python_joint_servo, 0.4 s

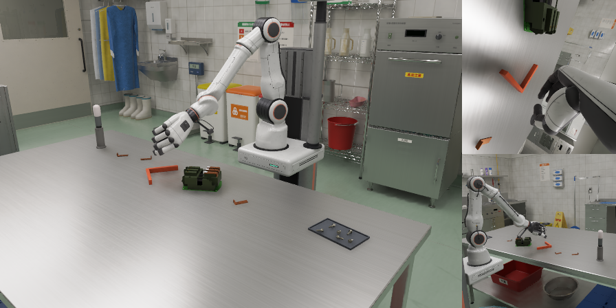R joints 19 0 140 -4 -23 -67, 587 -215 97, 45 -74 -49, 78 60 -18, 6, tips 24 47 154, 25 87 157, 9 61 106, -14 57 94, -30 56 84. Torso joints 375. Base. Camera 1531 1021 598, -71 -62 -33, -65 76 -1
arm.servo_j([0.338, 0.002, 2.439, -0.068, -0.397, -1.166])
arm.gripper.move(0.006)
arm.move_thumb(0.024, 0.047, 0.154)
arm.move_index(0.025, 0.087, 0.157)
arm.move_middle(0.009, 0.061, 0.106)
arm.move_ring(-0.014, 0.057, 0.094)
arm.move_little(-0.030, 0.056, 0.084)
torso.move(0.375)
base.move(0.000, 0.000, 0.000)

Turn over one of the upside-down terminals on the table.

arm.servo_j([0.625, 0.086, 2.445, -0.596, -0.701, -0.699])
arm.move_ring(-0.014, 0.057, 0.093)
arm.move_little(-0.029, 0.056, 0.084)
base.move(0.000, 0.000, 0.001)
